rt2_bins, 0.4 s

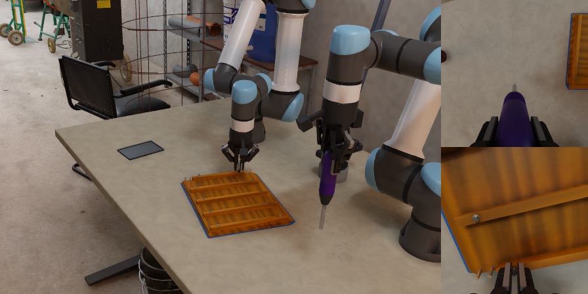R 295 -152 812, -7 -11 -99, 87 -48 -1, 6. L 401 332 1070, 0 0 -100, -26 -97 0, 36. Camera 1157 989 1547, -51 -75 -43, -83 55 4

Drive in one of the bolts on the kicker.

0 128 128 128 128 128 128 255 128 128 128 128 128 128 177
